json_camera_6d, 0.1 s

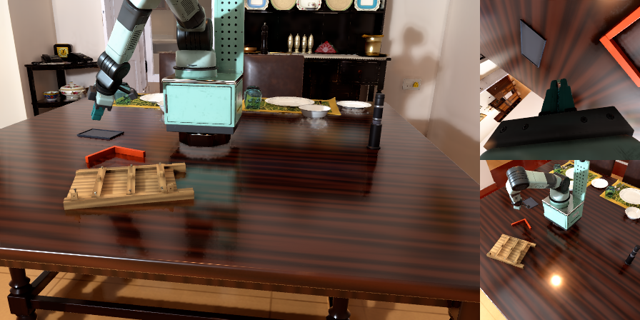R -485 -152 1353, -47 60 65, 28 79 -54, 6. Camera 429, 1 -94 -33
{"arm": {"position": [-0.485, -0.152, 1.353], "rotation": [0.838, 0.072, 0.541, 0.279, 0.795, -0.539], "gripper": 0.006}}

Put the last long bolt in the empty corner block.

{"arm": {"position": [-0.458, -0.144, 1.309], "rotation": [0.764, -0.071, 0.641, 0.435, 0.791, -0.431], "gripper": 0.000}}
